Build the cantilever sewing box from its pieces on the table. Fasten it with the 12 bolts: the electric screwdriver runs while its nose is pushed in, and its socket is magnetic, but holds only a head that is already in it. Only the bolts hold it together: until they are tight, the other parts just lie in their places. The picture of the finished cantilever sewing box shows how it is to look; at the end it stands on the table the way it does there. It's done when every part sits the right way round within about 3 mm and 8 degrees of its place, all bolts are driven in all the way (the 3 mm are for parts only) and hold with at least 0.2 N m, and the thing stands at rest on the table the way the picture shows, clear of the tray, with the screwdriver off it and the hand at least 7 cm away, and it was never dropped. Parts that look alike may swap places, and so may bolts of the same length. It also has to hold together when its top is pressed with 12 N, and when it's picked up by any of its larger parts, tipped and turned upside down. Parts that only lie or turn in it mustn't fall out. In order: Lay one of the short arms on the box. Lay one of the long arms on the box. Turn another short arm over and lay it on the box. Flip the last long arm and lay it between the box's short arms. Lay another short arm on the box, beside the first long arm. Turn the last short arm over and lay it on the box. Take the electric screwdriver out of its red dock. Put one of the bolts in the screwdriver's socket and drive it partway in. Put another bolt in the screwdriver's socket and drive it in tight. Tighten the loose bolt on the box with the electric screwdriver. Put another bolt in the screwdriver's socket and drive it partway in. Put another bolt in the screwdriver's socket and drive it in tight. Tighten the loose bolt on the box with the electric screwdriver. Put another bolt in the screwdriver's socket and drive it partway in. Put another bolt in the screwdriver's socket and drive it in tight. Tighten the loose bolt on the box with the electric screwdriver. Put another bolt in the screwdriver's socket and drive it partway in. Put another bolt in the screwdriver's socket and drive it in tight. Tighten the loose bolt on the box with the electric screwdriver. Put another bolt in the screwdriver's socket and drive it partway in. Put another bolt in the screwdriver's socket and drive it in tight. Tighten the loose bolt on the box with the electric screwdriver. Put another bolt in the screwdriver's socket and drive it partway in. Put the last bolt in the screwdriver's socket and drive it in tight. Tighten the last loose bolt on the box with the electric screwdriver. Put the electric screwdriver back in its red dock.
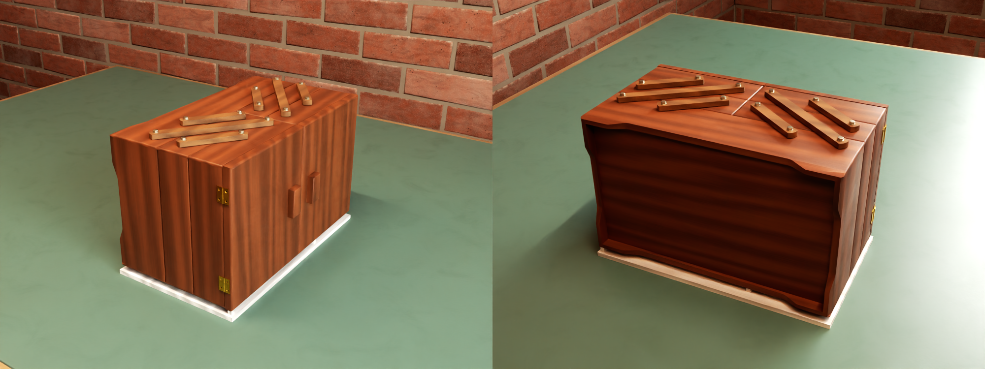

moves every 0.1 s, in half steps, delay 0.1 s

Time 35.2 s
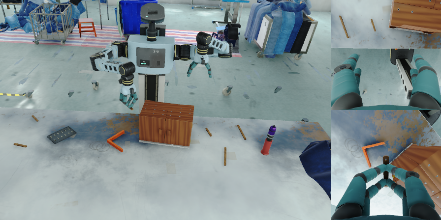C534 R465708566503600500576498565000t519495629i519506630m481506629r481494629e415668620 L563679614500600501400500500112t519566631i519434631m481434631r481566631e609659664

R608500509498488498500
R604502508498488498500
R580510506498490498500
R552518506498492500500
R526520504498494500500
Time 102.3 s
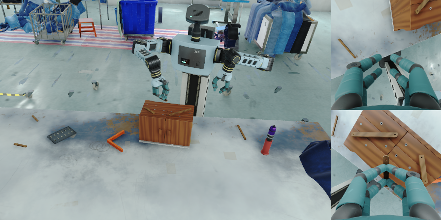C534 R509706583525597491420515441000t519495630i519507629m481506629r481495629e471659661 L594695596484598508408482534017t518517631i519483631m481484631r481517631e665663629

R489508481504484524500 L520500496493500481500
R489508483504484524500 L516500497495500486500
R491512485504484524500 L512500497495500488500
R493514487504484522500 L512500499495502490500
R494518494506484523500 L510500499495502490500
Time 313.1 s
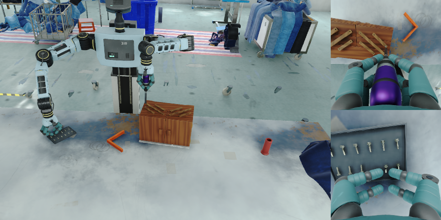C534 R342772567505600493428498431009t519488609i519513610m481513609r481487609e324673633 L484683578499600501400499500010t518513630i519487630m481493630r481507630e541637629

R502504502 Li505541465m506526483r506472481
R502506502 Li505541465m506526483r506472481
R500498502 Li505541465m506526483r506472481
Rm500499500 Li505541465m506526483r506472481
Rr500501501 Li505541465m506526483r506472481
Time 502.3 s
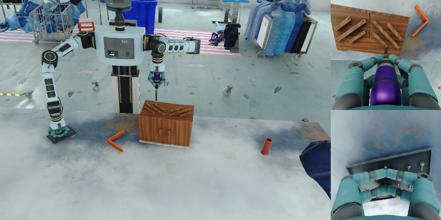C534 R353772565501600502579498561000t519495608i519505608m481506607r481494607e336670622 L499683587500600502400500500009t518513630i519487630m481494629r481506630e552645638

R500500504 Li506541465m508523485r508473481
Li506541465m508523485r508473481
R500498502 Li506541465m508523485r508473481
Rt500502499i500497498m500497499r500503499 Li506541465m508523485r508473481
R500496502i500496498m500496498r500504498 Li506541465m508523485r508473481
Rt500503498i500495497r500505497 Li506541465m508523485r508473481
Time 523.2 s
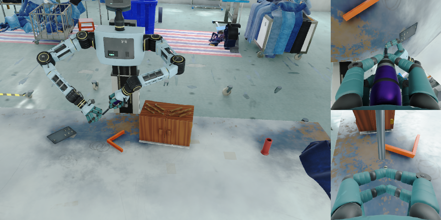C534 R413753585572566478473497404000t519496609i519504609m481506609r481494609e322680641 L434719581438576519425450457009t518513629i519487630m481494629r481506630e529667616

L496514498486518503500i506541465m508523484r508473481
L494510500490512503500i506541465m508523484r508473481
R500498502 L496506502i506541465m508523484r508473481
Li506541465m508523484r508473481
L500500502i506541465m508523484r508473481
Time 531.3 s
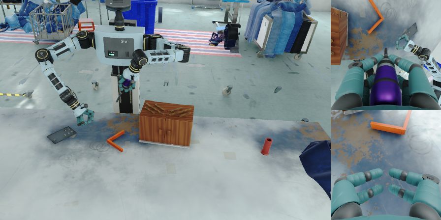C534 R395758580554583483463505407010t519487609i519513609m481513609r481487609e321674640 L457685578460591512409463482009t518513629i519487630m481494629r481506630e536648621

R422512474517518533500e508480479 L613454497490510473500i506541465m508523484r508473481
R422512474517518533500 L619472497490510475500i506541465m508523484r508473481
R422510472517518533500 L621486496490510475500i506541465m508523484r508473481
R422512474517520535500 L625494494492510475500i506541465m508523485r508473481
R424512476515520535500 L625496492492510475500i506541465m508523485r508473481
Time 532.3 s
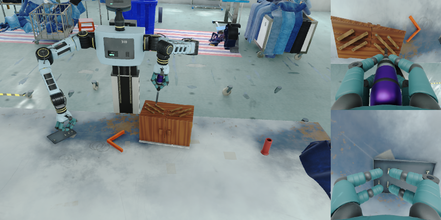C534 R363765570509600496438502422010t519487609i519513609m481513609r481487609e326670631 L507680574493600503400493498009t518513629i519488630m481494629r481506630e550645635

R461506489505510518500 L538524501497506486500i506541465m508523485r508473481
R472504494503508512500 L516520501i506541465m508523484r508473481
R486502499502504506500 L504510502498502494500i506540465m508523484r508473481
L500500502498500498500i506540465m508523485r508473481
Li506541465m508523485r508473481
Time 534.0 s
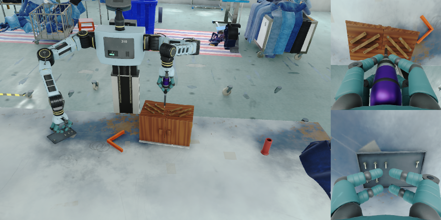C534 R358766568500600498434498425010t519487609i519513609m481513609r481487609e328670629 L512683574500600501400500500009t518513629i519488630m481494629r481506630e551645637

Li506540465m508523485r508473481
Li506540465m508523485r508473481
Li506541465m508523485r508473481
Li506541465m508523485r508473481
Li506540465m508523485r508473481
Li506540465m508523485r508473481
Li506540465m508523485r508473481
Li506541465m508523485r508473481
Li506541465m508523484r508473481
Li506540465m508523485r508473481
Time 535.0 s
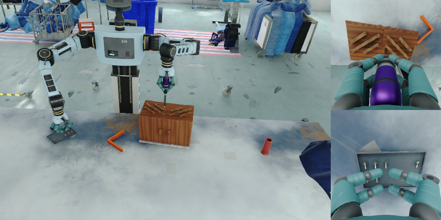C534 R358766568500600498434498425010t519487609i519513609m481513609r481487609e328670629 L512683574500600501400500500009t518513629i519488630m481494629r481506630e551645637

Li506540465m508523485r508473481
L500500502i506540465m508523485r508473481
L498508502i506540465m508523485r508473481
L496514500i506540465m508523485r508473481
L494514500i506540465m508523485r508473481
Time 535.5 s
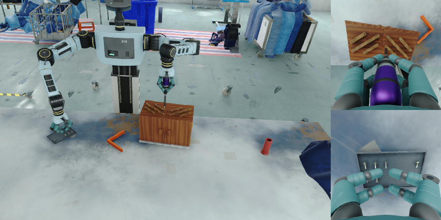C534 R358766568500600498434498425010t519487609i519513609m481513609r481487609e328670629 L512685574500600502400500500009t518513629i519487630m481494629r481506630e551646637

L496510502i506540465m508523484r508473481
Li506540465m508523484r508473481
Li506540465m508523485r508473481
Li506540465m508523485r508473481
Li506540465m508523485r508473481
Li506540465m508523485r508473481
Li506540465m508523485r508473481
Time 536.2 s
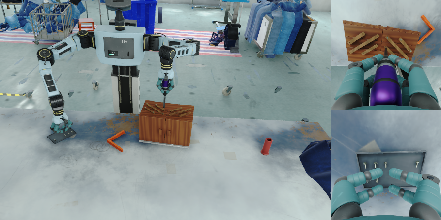C534 R358766568500600498434498425010t519487609i519513609m481513609r481487609e328670629 L511686574500600501400500500009t518513629i519488630m481494629r481506630e551646637

Li506540465m508523485r508473481
Li506540465m508523485r508473481
Li506540465m508523485r508473481
Li506540465m508523485r508473481
Li506540465m508523485r508473481
L498498502i506540465m508523485r508473481
L498500502i506540465m508523485r508473481
L498502502i506540465m508523485r508473481
L500502502i506540465m508523485r508473481
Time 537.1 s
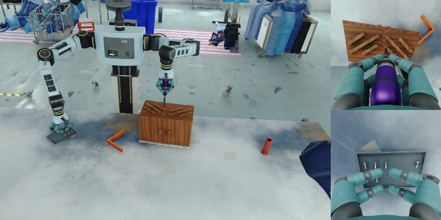C534 R358766568500600498434498425010t519487609i519513609m481513609r481487609e328670629 L511687574500600501400500500009t518513629i519488630m481494629r481506630e551646637

L500504502i506540465m508523485r508473481
L500504502i506540465m508523485r508473481
L500504502i506540465m508523485r508473481
L498502502i506540465m508523485r508473481
L498502502i506540465m508523485r508473481
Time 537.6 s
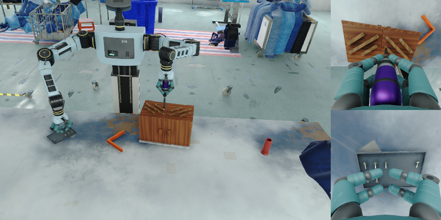C534 R358766568500600498434498425010t519487609i519513609m481513609r481487609e328670629 L511688573500600501400500500009t518513629i519488630m481494629r481506630e551647637

L498502504i506540465m508523485r508473481
L500502504i506540465m508523485r508473481
L500496502i506540465m508523485r508473481
L500496502i506540465m508523485r508473481
Li506540465m508523485r508473481
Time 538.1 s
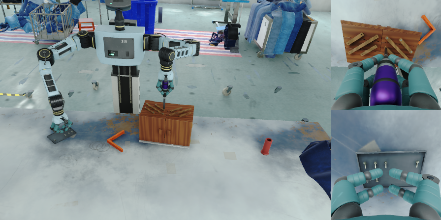C534 R358766568500600498434498425010t519487609i519513609m481513609r481487609e328670629 L511689573500600501400500500009t518513629i519488630m481494629r481506630e551647637

Li506540465m508523485r508473481
Li506540465m508523485r508473481
Li506540465m508523485r508473481
Li506540465m508523485r508473481
Li506540465m508523485r508473481
Li506540465m508523485r508473481
Li506540465m508523485r508473481
Li506540465m508523485r508473481
Li506540465m508523485r508473481
L500498504i506540465m508523485r508473481
L500500506i506540465m508523485r508473481
L501502508i506540465m508523485r508473481
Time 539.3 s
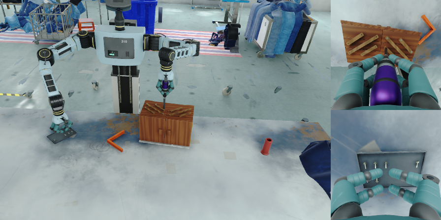C534 R358766568500600498434498425010t519487609i519513609m481513609r481487609e328670629 L511689573500600501400500500009t518513629i519488630m481494629r481506630e551647637

L503500508i506540465m508523485r508473481
L503500508i506540465m508523485r508473481
Li506540465m508523485r508473481
L500502502i506540465m508523485r508473481
L496502498i506540465m508523485r508473481
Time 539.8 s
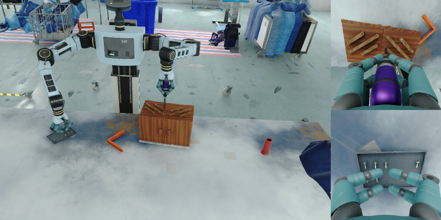C534 R358766568500600498434498425010t519487609i519513609m481513609r481487609e328670629 L512689574500600501400500500009t518513629i519488630m481494629r481506630e552647638

L494502498i506540465m508523485r508473481
Li506540465m508523484r508473481
Li506540465m508523484r508473481
Li506540465m508523484r508473481
Li506540465m508523484r508474481
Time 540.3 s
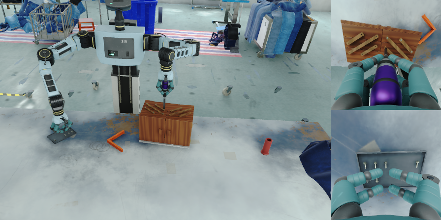C534 R358766568500600498434498425010t519487609i519513609m481513609r481487609e328670629 L511689574500600501400500500009t518513629i519487630m481494629r481506630e551647637

L500500502i506540465m508523484r507474481
Li506540465m508523484r507473481
Li506540465m508523484r507474481
Li506540465m508523484r507474481
Li506540465m508523484r507474481
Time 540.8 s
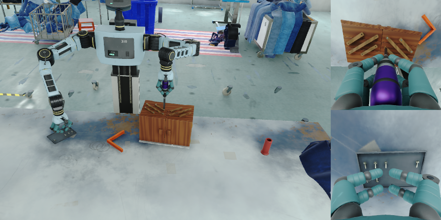C534 R358766568500600498434498425010t519487609i519513609m481513609r481487609e328670629 L511689574500600501400500500009t518513629i519487630m481494629r481506630e551647637

Li506540465m508523484r507474481
Li506540465m508523484r507474481
Li506540465m508523484r507474481
Li506540465m508523484r507474481
Li506540465m508523484r507474481
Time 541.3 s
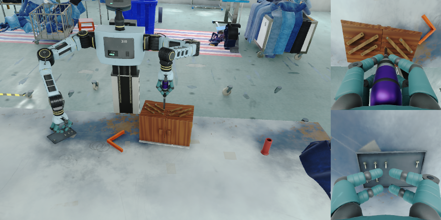C534 R358766568500600498434498425010t519487609i519513609m481513609r481487609e328670629 L511689574500600501400500500009t518513629i519487630m481494629r481506630e551647637

L500504502i506540465m508523484r507474481
L500506502i506540465m508523485r507474482
L500510502i506540465m508523485r507474482
L500510500i506540465m508523484r507474481
L500512500i506540465m508523484r507474481
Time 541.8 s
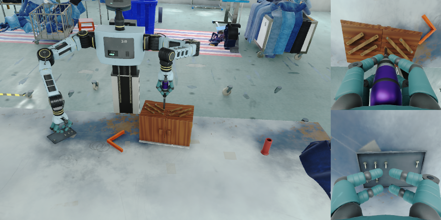C534 R357766568500600498434498425010t519487609i519513609m481513609r481487609e328670629 L511689574500600501400500500009t518513629i519488630m481494629r481506630e551647637

L500512502i506540465m508523484r507474481
L500510502i506540465m508523485r507474482
L500510502i506540465m508523485r507474482
Li506540465m508524485r507474482
Li506540465m508524485r507474482
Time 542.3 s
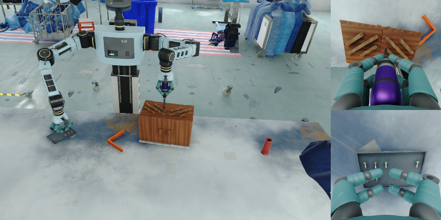C534 R357766568500600498434498425010t519487609i519513609m481513609r481487609e328670629 L511690574500600501400500500009t518513629i519487630m481494629r481506630e551647637

L500512500i506540465m508524485r507474482
Li506540465m508524484r507474481
L500512502i506540465m508524484r507474481
Li506540465m508524484r507474481
Li506540465m508524485r507474482
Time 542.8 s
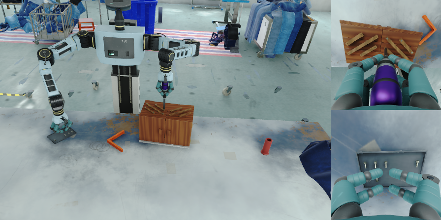C534 R357766568500600498434498425010t519487609i519513609m481513609r481487609e328670629 L511690573500600501400500500009t518512629i519487630m481494629r481506630e551647637

L502514502i506540465m508524485r507474482
Li506540465m508524485r507474482
Li506540465m508524484r507474481
Li506540465m508524484r507474482
Li506540465m508524484r507474482
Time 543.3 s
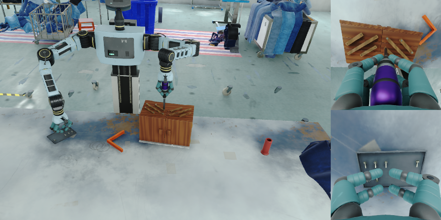C534 R357766568500600498434498425010t519487609i519513609m481513609r481487609e328670629 L511690574500600501400500500009t518512629i519488630m481494629r481506630e551647637

Li506540465m508524485r507474482
Li506540465m508524485r507474482
Li506540465m508524484r507474482
Li506540465m508524484r507474482
Li506540465m508524484r507474482
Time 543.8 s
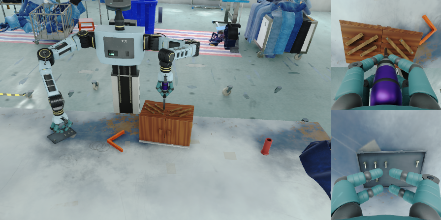C534 R357766568500600498434498425010t519487609i519513609m481513609r481487609e328670629 L511690573500600501400500500009t518513629i519488630m481494629r481506630e551647637

Li506540466m508524485r507474482
Li505540466m508524485r507474482
Li505540465m508524484r507474482
Li505540465m508524484r507474482
Li505540465m508524484r507474482
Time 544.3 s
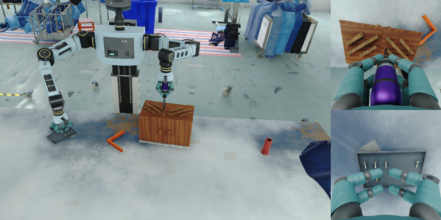C534 R357766568500600498434498425010t519487609i519513609m481513609r481487609e328670629 L511691573500600501400500500009t518513629i519488630m481494629r481506630e551648637

Li505540465m508524484r507474482
Li505540465m508524484r507474482
Li505540465m508524484r507474482
Li505540465m508524484r507474482
L500510502i505540465m508524484r507474482
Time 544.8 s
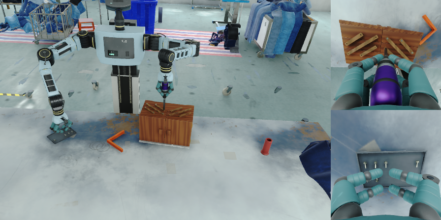C534 R357766568500600498434498425010t519487609i519513609m481513609r481487609e328670629 L511691573500600501400500500009t518513629i519488630m481494629r481506630e551648637

Li505540465m508524484r507474482
Li505540465m508524484r507474482
Li505540465m507524484r507474482
Li505540465m507524484r507474482
Li505540465m507524484r507474482
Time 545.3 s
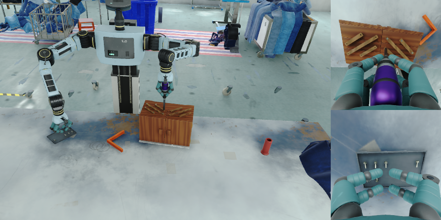C534 R357766568500600498434498425010t519487609i519513609m481513609r481487609e328670629 L511691573500600501400500500009t518513629i519487630m481494629r481506630e551648637

Li505540465m507524484r507474482
Li505540465m507524484r507474482
Li505540465m507524484r507474482
Li505540465m507524484r507474482
Li505540465m507524484r507474482
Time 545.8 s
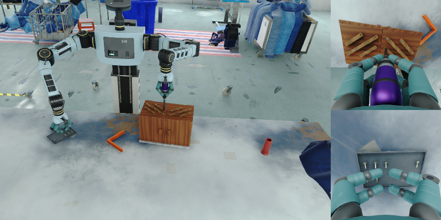C534 R357766568500600498434498425010t519487609i519513609m481513609r481487609e328670629 L511691573500600501400500500009t518512629i519487630m481494629r481506630e551648637

Li505541465m507523485r507473481
Li505541465m507523485r507473481
Li505541465m507523485r507474482
Li505541465m507523485r507474482
Li505541465m507523485r507474482
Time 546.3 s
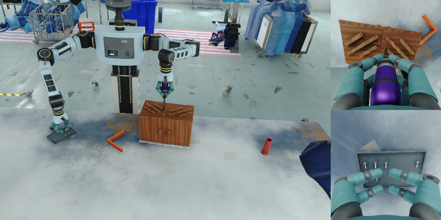C534 R357766568500600498434498425010t519487609i519513609m481513609r481487609e328670629 L511691573500600501400500500009t518512629i519487630m481494629r481506630e551648637

Li505541465m507523485r507474482
Li505541465m507523485r507474482
Li505541465m507523485r507474482
Li505541465m507523485r507474482
Li505541465m507523485r507474482
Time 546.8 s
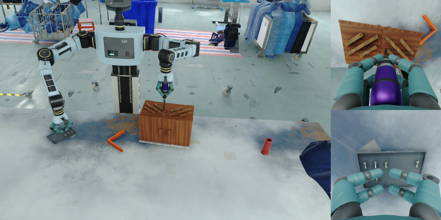C534 R357766568500600498434498425010t519487609i519513609m481513609r481487609e328670629 L511691573500600501400500500009t518512629i519487630m481494629r481506630e551648637

Li505541465m507523485r507474482
Li505541465m507523485r507474482
Li505541465m507523485r507474482
Li505541465m507523485r507474482
Li505541465m507523485r507474482
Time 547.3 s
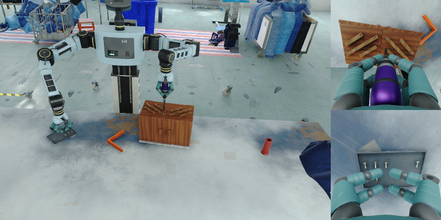C534 R357766568500600498434498425010t519487609i519513609m481513609r481487609e328670629 L511691573500600501400500500009t518512629i519487630m481494629r481506630e551648637

Li505541465m507523485r507474482
Li505541465m507523485r507474482
Li505541465m507523485r507474482
Li505541465m507523485r507474482
Li505541465m507523485r507474482
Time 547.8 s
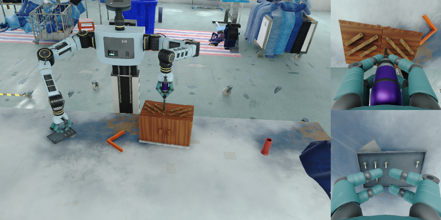C534 R357766568500600498434498425010t519487609i519513609m481513609r481487609e328670629 L511691573500600501400500500009t518512629i519487630m481494629r481506630e551648637

Li505541465m507523485r507474482
L500500502i505541465m507523485r507474482
L502484502i505541465m507523485r507474482
L500464504i505541465m508523485r507474482
L493442509i505541465m508523485r507473482
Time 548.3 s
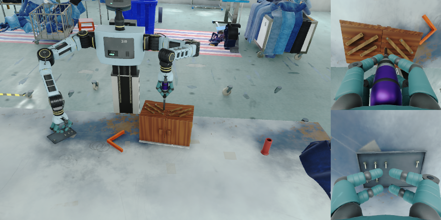C534 R358766568500600498434498425010t519487609i519513609m481513609r481487609e328670629 L511689573500600501400500500009t518512629i519487630m481494629r481506630e551647637

L480428522i505541465m508523485r507473482
L460442547i505541465m508523485r507473482
L445466564i505541465m508523484r507473481
L440490567502500498500i505541465m508523484r507473481
L449508556i505541465m508523484r507473481
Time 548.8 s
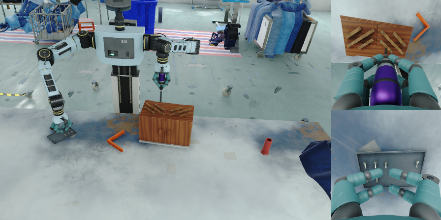C534 R357765568500600498434498425010t519487609i519513609m481513609r481487609e328670629 L503680582500600501400500500009t518512629i519487630m481494629r481506630e551645638

L467520537i505541465m508523485r507474482
L482522521i505541465m508523485r507474482
L493514511i505541465m508523484r507473481
L498506506i505541465m508523484r507473481
Li505541465m508523484r507473481
